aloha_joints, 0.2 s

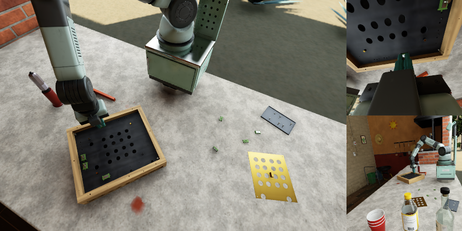R joints 40 58 39 108 -63 44 -13, 436 -138 83, -7 -10 -99, 80 -60 0, 6. Camera 604 231 644, -51 -19 -84, -44 89 6
[0.700, 1.010, 0.678, 1.888, -1.102, 0.775, -0.226, 0.06]

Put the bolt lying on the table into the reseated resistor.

[0.697, 1.016, 0.670, 1.888, -1.110, 0.767, -0.222, 0.00]
